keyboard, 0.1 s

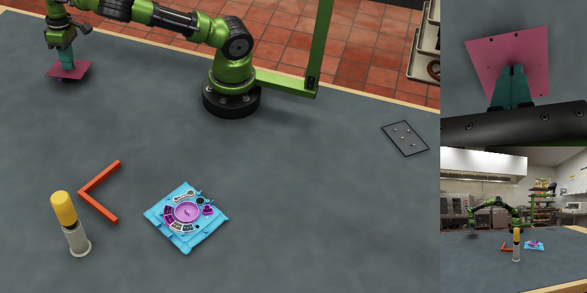R -447 946 1140, -1 99 -16, -16 -16 -97, 5. Camera 993, 0 76 65, 100 0 0

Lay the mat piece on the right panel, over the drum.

> d13 r3 s18 q2 x4
